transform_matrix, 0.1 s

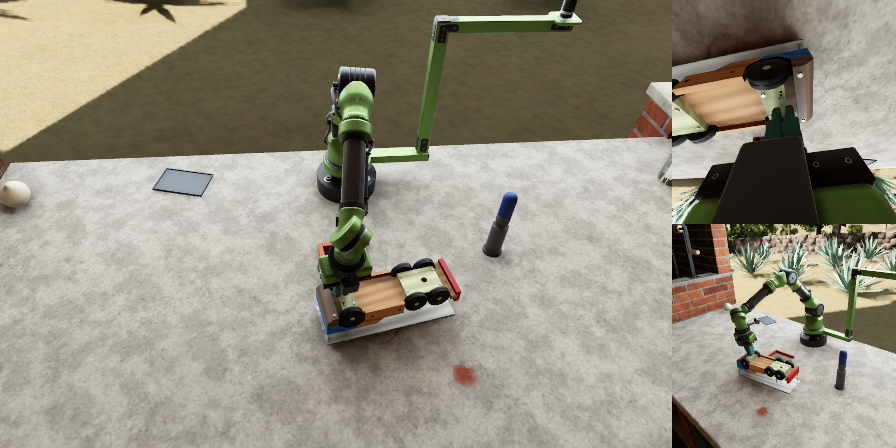R 454 -54 871, -23 -5 -97, 20 -98 0, 6. Camera 1060 -115 1685, -70 6 -71, 7 100 1
matrix: 0.951 0.202 -0.234 0.454 0.196 -0.979 -0.049 -0.054 -0.239 0.000 -0.971 0.871; gripper: 0.006

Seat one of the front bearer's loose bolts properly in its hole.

matrix: 0.951 0.202 -0.236 0.454 0.196 -0.979 -0.049 -0.053 -0.241 0.000 -0.971 0.873; gripper: 0.000
